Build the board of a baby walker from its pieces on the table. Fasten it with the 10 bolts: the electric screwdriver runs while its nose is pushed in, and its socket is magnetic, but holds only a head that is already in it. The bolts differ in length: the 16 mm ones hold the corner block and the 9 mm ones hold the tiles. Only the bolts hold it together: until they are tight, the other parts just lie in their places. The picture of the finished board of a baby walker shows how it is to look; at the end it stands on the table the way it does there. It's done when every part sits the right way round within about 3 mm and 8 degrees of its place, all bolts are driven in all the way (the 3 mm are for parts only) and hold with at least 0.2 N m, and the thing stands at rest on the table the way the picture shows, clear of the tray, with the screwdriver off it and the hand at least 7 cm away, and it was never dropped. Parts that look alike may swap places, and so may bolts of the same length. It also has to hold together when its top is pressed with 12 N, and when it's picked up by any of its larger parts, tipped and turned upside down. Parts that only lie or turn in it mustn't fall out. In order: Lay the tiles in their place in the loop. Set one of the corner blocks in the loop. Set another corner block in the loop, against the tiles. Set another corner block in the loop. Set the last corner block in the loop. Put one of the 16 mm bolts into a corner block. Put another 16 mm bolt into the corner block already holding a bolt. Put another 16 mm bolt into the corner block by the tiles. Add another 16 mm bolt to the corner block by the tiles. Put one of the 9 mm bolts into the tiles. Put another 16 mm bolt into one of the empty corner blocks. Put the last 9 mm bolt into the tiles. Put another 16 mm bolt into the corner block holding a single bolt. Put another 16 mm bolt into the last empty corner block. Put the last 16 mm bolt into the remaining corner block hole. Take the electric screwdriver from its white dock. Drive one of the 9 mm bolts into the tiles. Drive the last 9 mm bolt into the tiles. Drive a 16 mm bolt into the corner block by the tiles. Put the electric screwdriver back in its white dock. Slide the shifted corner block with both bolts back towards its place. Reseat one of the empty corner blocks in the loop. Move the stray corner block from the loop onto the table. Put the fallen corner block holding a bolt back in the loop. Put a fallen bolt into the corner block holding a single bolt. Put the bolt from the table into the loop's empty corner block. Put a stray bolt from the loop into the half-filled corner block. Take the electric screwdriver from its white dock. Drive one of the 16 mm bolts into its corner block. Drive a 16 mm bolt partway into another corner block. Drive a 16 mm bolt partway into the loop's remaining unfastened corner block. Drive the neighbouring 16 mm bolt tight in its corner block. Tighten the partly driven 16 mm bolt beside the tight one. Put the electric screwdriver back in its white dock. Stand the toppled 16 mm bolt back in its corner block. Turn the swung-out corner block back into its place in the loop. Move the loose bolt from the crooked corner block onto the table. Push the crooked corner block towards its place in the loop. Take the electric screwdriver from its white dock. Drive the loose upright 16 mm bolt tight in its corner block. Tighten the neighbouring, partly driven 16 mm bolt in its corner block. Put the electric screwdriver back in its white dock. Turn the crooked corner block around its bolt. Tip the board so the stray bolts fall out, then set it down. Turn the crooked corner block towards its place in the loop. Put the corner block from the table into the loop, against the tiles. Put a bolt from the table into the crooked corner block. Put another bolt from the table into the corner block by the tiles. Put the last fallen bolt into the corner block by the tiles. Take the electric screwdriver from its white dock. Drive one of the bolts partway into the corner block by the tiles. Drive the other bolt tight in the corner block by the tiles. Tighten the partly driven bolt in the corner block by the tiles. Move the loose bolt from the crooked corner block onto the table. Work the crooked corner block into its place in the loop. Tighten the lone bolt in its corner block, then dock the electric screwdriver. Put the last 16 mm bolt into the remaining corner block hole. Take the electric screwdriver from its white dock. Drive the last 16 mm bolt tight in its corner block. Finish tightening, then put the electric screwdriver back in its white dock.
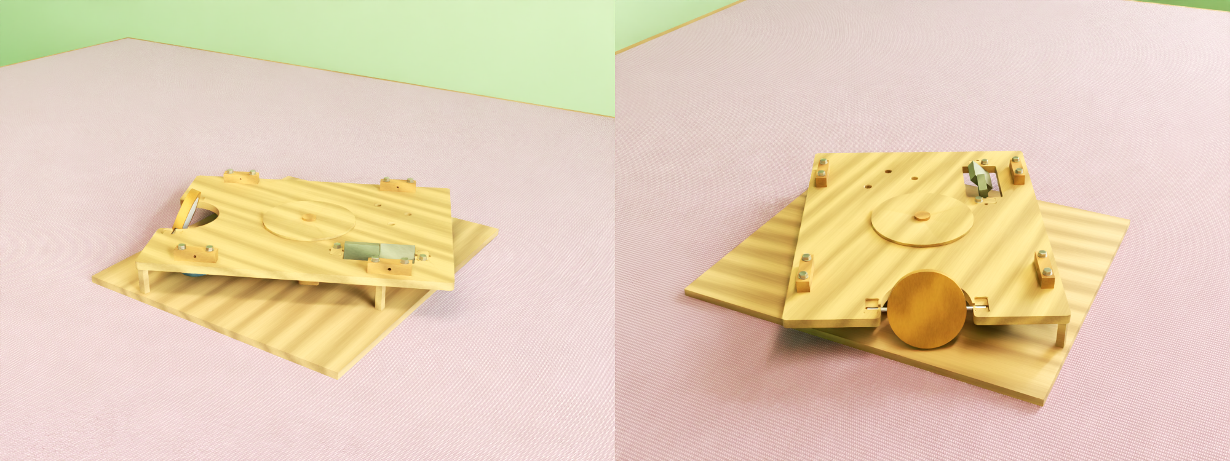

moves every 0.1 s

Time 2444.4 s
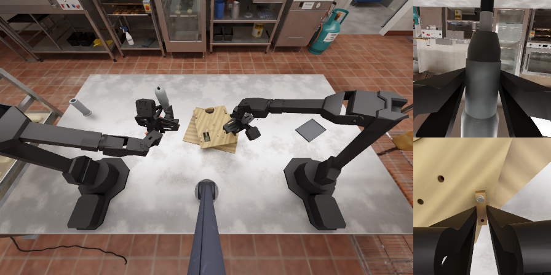C560 R533658340497600504583501555008 L461608342519518597402504519029 E500560

R497494501501502502500
R496492502501504503500
R494490503501507503500
R493489503501508503500
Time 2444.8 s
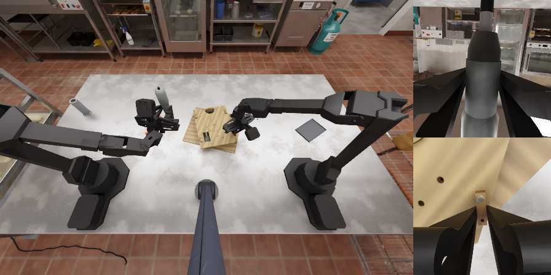C560 R532658340497600504586501551008 L461608342519518597402504519029 E500560

R493491503501509503500
R494494502501509502500
R494495502501510502500
R494495502501510502500
